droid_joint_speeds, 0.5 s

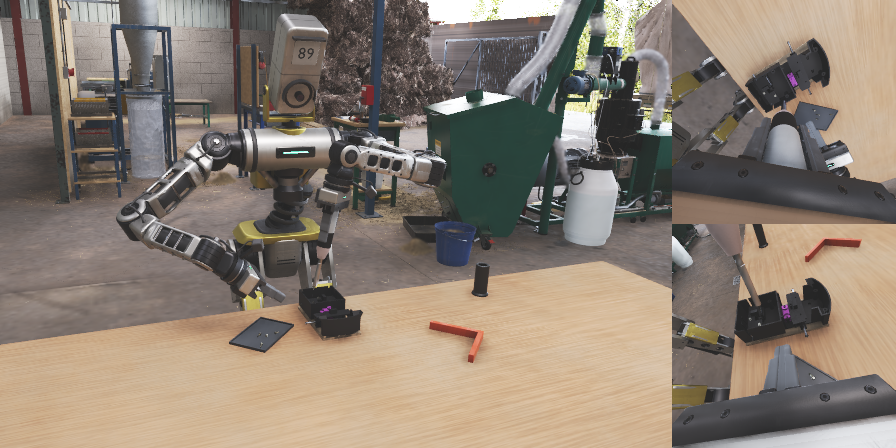R joints 37 51 -49 94 -72 64 -70, 430 -137 86, -2 80 -60, 100 0 -2, 0. L joints 84 21 -76 102 -91 92 -50, 399 -7 221, 0 -20 -98, 76 -64 13, 36. Torso joints 392. Base. Camera 1658 -474 643, -89 35 -28, 36 93 3

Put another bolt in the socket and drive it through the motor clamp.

[0.08, -0.36, -0.19, 0.07, -0.35, -0.25, 0.37, 1.00, 0.08, 0.01, -0.12, 0.13, 0.03, 0.25, 0.13, 0.76, 0.000, 0.000, 0.000, 0.000]
